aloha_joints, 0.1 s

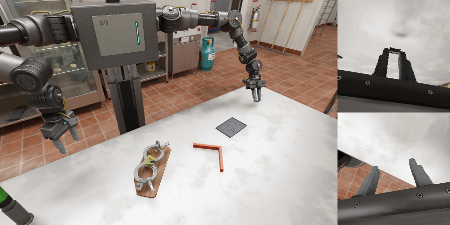R joints 99 45 -116 122 -70 -5 -68, 431 -299 151, 0 0 -100, 80 -59 0, 61. L joints 56 88 -123 68 13 26 88, 341 749 34, 57 -11 -82, 17 99 -2, 20. Torso joints 762. Base. Camera 1018 -119 642, -75 29 -59, 38 93 -2
[0.984, 1.536, -2.143, 1.189, 0.221, 0.452, 1.536, 0.18, 1.732, 0.779, -2.031, 2.132, -1.214, -0.084, -1.193, 0.55, 0.762, 0.000, 0.000, 0.000]

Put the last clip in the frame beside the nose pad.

[1.028, 1.601, -2.092, 1.317, 0.128, 0.435, 1.528, 0.13, 1.732, 0.779, -2.031, 2.132, -1.214, -0.084, -1.194, 0.55, 0.762, 0.000, 0.000, 0.000]
